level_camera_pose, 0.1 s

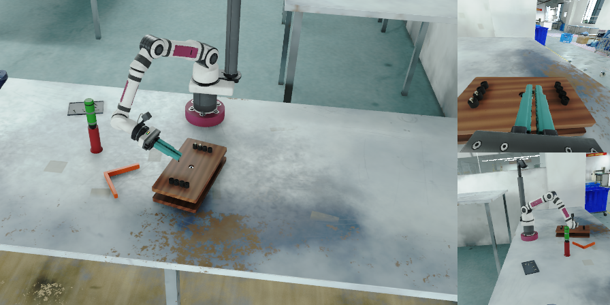R -137 1072 1344, 86 30 -41, -43 3 -90, 6. Camera 1191, 2 62 79, 100 -4 0
R466768586586530459457503410006

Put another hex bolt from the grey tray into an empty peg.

R470768580589520459458501409000
